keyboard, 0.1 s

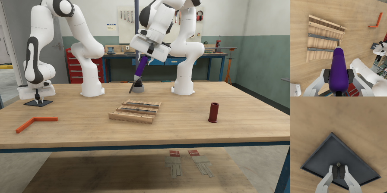R -709 410 1064, -1 100 2, -87 0 -49, 4. L -6 118 899, -42 91 -2, -91 -42 -4, 33. Camera 1186, 0 33 94, 100 0 0

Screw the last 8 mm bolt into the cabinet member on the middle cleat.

R> z3 L> x33
